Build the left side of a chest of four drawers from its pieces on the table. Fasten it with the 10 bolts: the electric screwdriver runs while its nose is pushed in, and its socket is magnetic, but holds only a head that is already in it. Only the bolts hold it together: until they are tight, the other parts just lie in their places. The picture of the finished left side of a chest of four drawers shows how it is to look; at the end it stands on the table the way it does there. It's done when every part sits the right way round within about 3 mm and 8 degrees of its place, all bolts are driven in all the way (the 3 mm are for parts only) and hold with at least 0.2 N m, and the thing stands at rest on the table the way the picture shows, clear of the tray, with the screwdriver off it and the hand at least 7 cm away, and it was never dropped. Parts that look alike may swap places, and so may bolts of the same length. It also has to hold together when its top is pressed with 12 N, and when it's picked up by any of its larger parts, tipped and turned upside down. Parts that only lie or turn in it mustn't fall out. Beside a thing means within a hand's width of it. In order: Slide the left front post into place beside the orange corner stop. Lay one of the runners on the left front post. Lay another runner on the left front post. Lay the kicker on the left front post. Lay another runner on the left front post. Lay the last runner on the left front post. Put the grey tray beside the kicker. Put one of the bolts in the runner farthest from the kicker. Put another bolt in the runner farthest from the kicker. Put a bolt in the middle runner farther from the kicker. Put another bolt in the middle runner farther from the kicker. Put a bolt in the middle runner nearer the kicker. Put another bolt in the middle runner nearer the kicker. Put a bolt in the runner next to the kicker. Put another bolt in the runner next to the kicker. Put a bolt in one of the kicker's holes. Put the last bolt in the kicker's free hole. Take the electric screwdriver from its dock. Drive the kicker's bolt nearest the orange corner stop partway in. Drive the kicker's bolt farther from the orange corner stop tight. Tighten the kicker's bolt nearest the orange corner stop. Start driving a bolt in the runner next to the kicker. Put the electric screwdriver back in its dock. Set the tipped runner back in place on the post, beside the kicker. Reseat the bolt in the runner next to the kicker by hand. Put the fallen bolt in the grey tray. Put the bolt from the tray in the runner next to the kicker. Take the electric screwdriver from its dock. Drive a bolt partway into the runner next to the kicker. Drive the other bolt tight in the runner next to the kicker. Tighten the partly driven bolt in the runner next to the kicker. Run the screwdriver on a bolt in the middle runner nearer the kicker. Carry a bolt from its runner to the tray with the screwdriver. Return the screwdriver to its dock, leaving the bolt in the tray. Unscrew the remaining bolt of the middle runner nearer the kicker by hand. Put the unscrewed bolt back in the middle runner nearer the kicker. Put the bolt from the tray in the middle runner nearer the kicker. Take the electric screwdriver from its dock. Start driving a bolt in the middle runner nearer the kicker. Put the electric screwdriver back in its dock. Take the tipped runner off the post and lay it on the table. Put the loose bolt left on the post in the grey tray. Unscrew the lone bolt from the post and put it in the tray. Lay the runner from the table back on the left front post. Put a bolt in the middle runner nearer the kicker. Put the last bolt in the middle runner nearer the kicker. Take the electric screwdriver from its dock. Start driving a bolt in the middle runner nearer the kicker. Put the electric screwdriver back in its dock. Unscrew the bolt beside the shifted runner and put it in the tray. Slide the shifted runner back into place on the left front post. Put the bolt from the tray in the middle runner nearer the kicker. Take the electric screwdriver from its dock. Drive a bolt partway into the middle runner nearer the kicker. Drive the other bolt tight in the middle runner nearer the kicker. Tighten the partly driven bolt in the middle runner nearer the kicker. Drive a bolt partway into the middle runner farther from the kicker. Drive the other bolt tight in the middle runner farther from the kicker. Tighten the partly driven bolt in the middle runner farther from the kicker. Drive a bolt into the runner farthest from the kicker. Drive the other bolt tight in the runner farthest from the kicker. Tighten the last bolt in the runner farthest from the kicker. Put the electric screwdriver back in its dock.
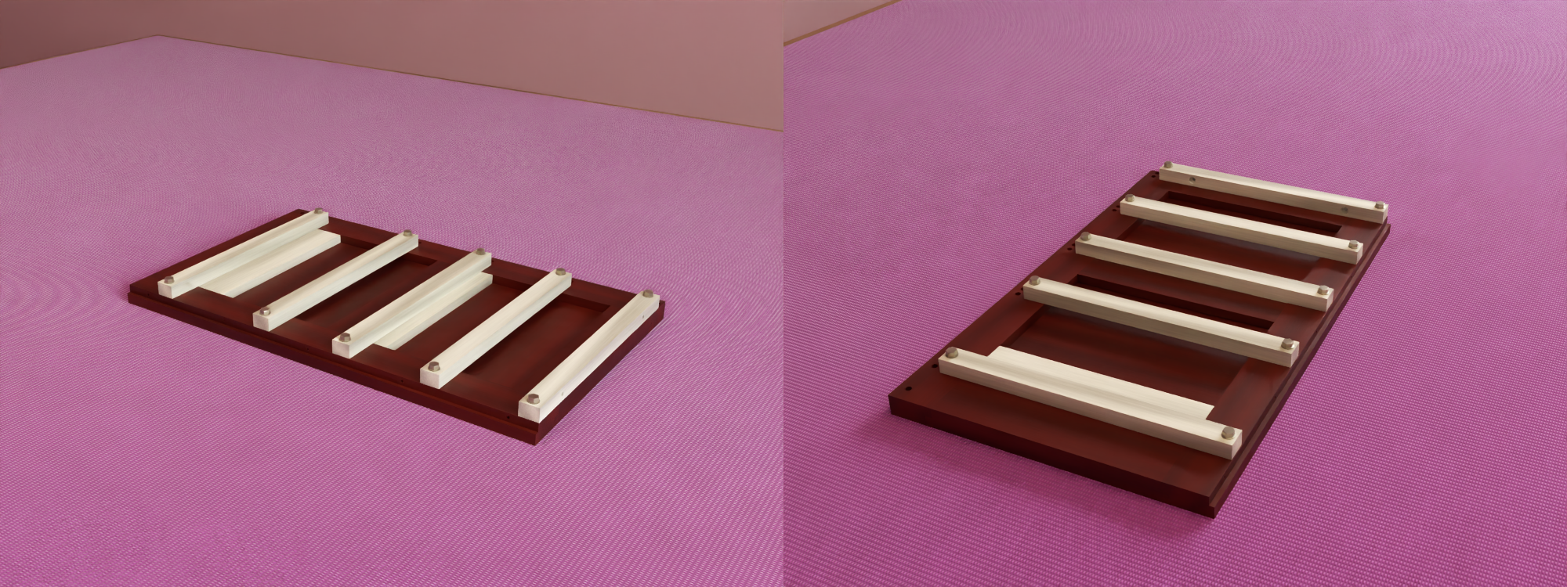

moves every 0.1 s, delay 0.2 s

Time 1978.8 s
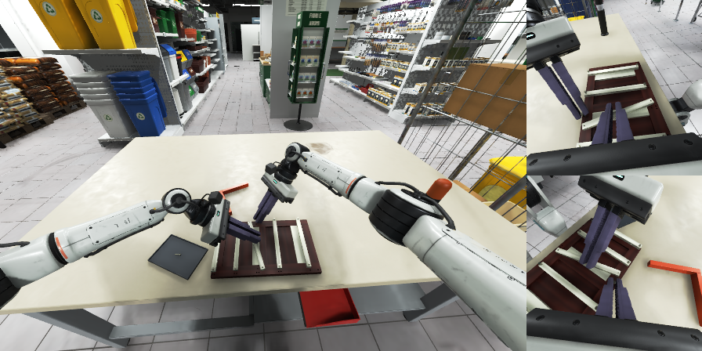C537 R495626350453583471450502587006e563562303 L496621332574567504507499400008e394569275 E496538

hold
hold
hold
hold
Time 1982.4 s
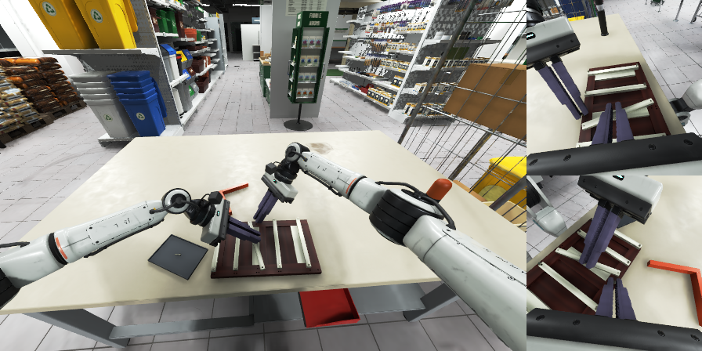C537 R495626350453583471451502587006e563562303 L496621332574567504507499400008e394569275 E496538

hold
hold
hold
hold
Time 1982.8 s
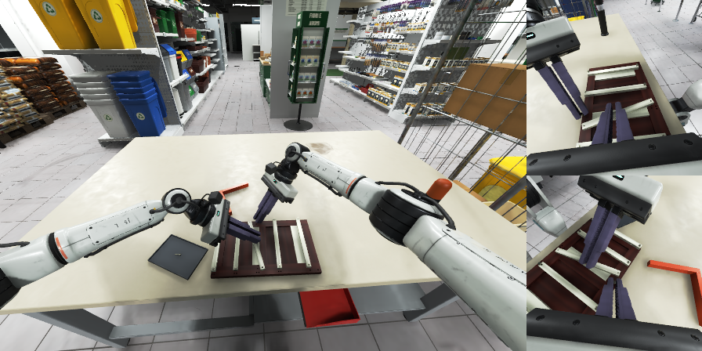C537 R495626350453583471451502587006e563562303 L496621332574567504507499400008e394569275 E496538

hold
hold
hold
hold
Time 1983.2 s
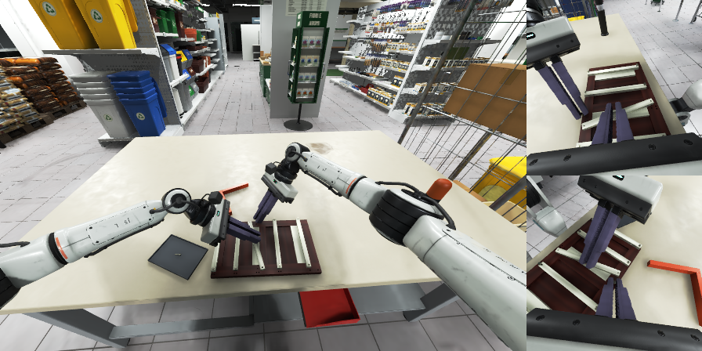C537 R495626350453583472451502587006e563562303 L496621332574567504507499400008e394569275 E496538

hold
hold
hold
hold
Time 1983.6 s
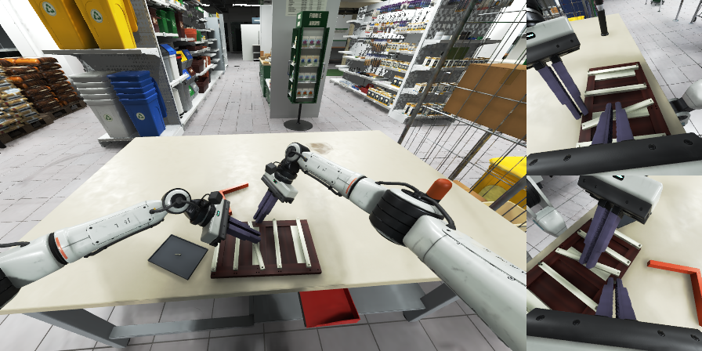C537 R495626350453583472451502587006e563562303 L496621332574567504507499400008e394569275 E496538

hold
hold
hold
hold
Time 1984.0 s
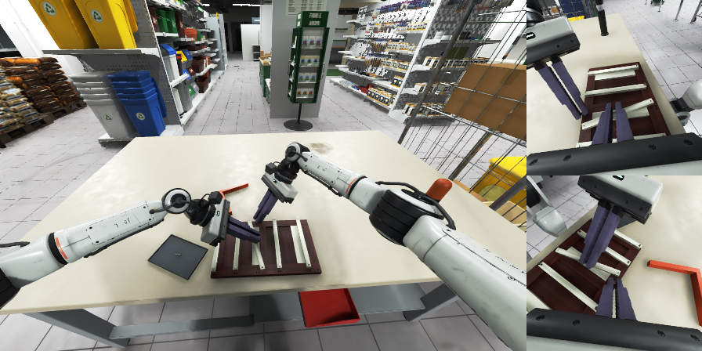C537 R495626350453583472451502587006e563562303 L496621332574567504507499400008e394569275 E496538

hold
hold
hold
hold
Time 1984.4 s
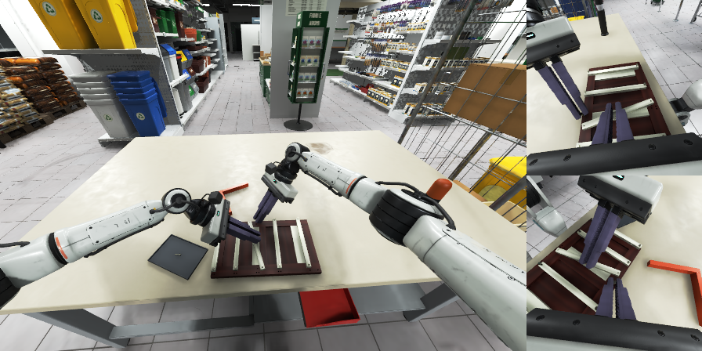C537 R495626350453583472451502587006e563562303 L496621332574567504507499400008e394569275 E496538

hold
hold
hold
hold
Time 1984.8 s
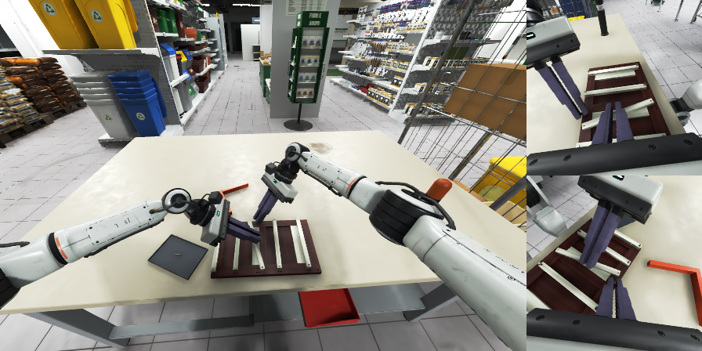C537 R495626350453583472451502587006e563562303 L496621332574567504507499400008e394569275 E496538

hold
hold
hold
hold
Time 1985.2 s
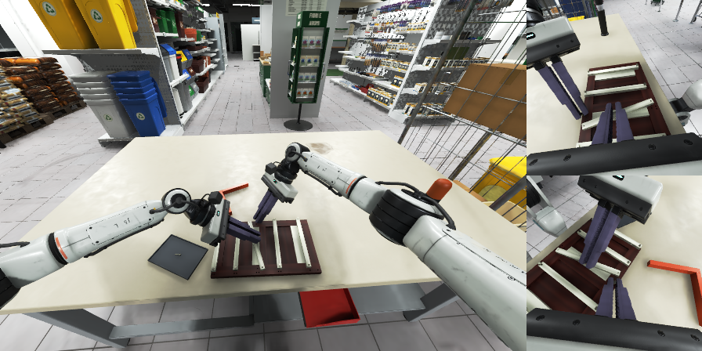C537 R495626350453583472451502587006e563562303 L496621332574567504507499400008e394569275 E496538

hold
hold
hold
hold
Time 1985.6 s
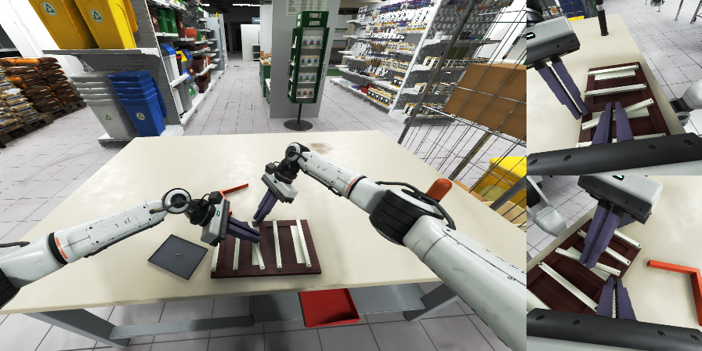C537 R495626350453583472451502587006e563562303 L496621332574567504507499400008e394569275 E496538

hold
hold
hold
hold
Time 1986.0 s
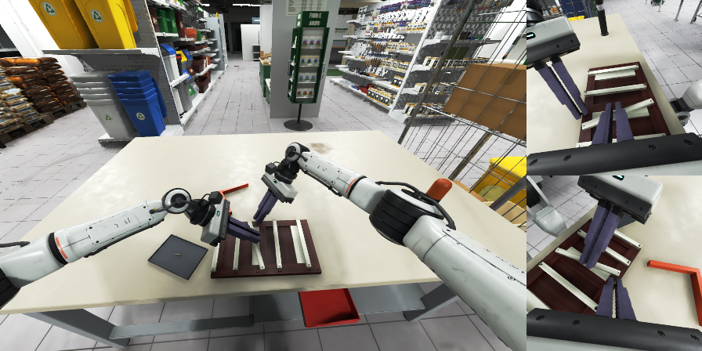C537 R495626350453583472451502587006e563562303 L496621332574567504507499400008e394569275 E496538

hold
hold
hold
hold
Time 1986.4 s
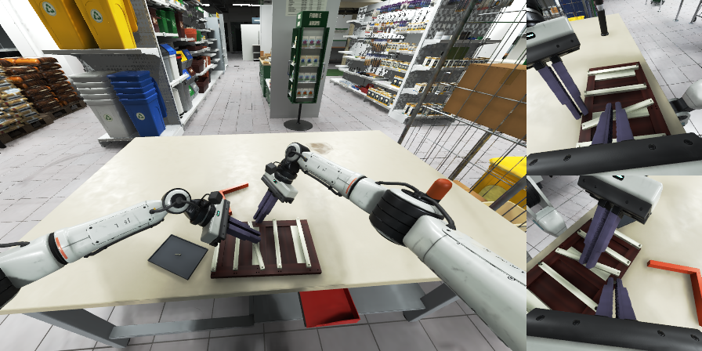C537 R495626350453583472451502587006e563562303 L496621332574567504507499400008e394569275 E496538

hold
hold
hold
hold
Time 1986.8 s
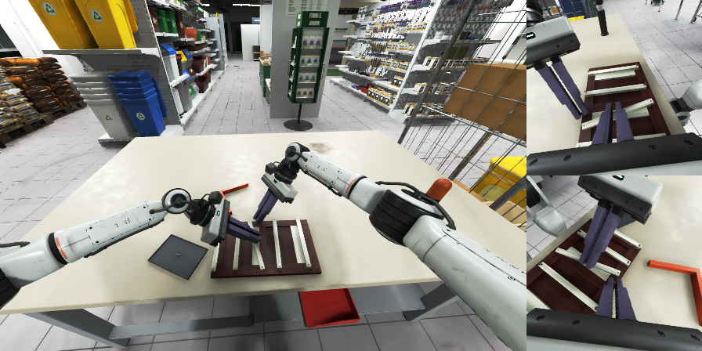C537 R495626350453583472451502587006e563562303 L496621332574567504507499400008e394569275 E496538

hold
hold
hold
hold
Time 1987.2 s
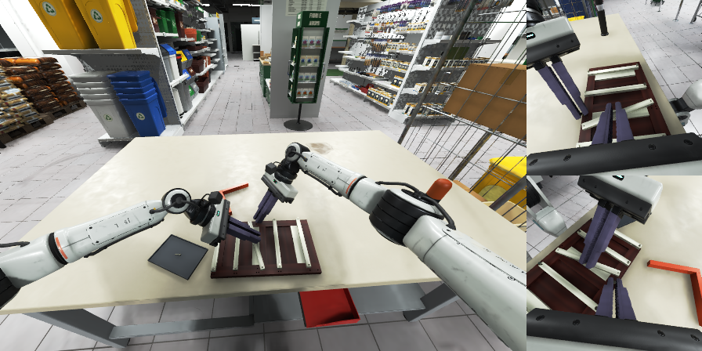C537 R495626350453583472451502587006e563562303 L496621332574567504507499400008e394569275 E496538

hold
hold
hold
hold
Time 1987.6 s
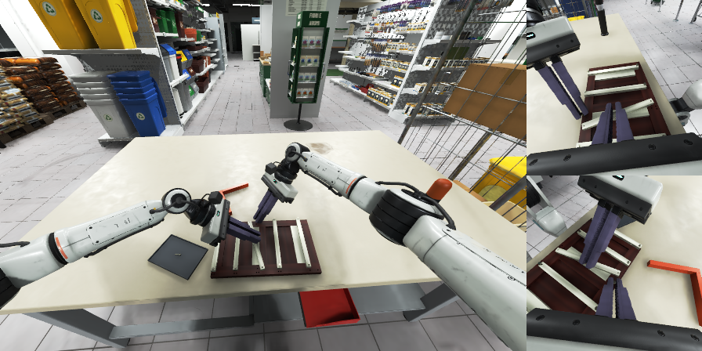C537 R495626350453583472451502587006e563562303 L496621332574567504507499400008e394569275 E496538

hold
hold
hold
hold
